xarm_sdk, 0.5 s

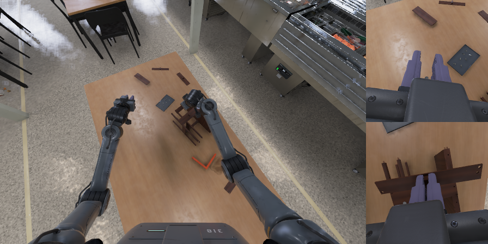R 621 -22 258, 40 15 -90, 62 -77 15, 7. L 621 317 323, 82 11 -57, 1 -99 -17, 22. Base. Head 0 68. Camera 217 0 943, 38 0 -93, 0 -100 0
right.set_servo_cartesian([621.0, -22.2, 257.5, 170.6, -23.5, 42.8])
right.set_gripper_position(62)
left.set_servo_cartesian([620.7, 316.8, 323.4, -163.1, -53.7, -13.0])
left.set_gripper_position(197)
base.move(0.0, 0.0, 0.0)
head.move(0.1, 68.0)

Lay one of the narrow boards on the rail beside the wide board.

right.set_servo_cartesian([619.8, -22.4, 234.2, 176.5, -7.9, 40.8])
right.set_gripper_position(3)
left.set_servo_cartesian([620.8, 317.0, 323.5, -163.1, -53.7, -13.0])
base.move(-0.2, -0.1, 0.0)
